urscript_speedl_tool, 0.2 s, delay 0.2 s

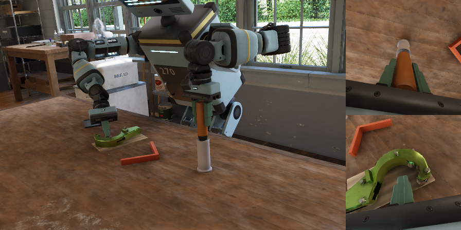R -298 474 1312, 23 65 -72, -95 0 -30, 0. L 66 339 1008, 0 100 1, -70 0 71, 32. Base. Camera 1264, -2 30 95, 100 7 0

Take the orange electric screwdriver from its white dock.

speedl(in_tool([0.000, 0.000, 0.000, 0.00, 0.00, 0.00]), a=5) # right
rq_move(255) # right
speedl(in_tool([-0.003, -0.007, -0.076, 0.00, 0.00, 0.00]), a=5) # left
rq_move(255) # left
set_base([0.000, 0.000, 0.00])
